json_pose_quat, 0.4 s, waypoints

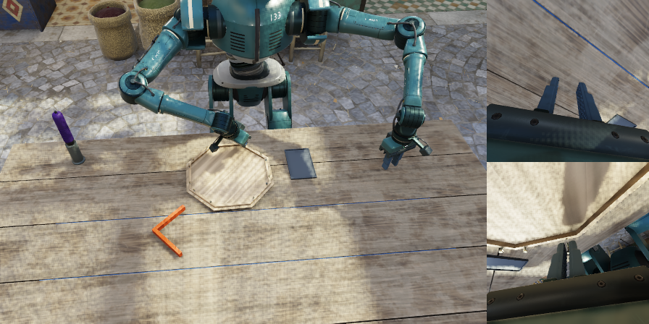R 283 -59 49, -39 38 -84, -69 -72 0, 6. L 494 421 113, 0 0 -100, 34 -94 0, 30. Base. Camera 1289 -153 1064, -66 6 -75, 9 100 0
{"right": {"position": [0.283, -0.059, 0.049], "rotation": [0.106, -0.890, 0.358, 0.260], "gripper": 0.006}, "left": {"position": [0.494, 0.421, 0.113], "rotation": [0.000, 0.985, 0.174, -0.001], "gripper": 0.030}, "base": [0.000, 0.000, 0.000]}

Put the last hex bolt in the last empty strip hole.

{"right": {"position": [0.283, -0.059, 0.045], "rotation": [0.107, -0.891, 0.358, 0.259], "gripper": 0.000}}
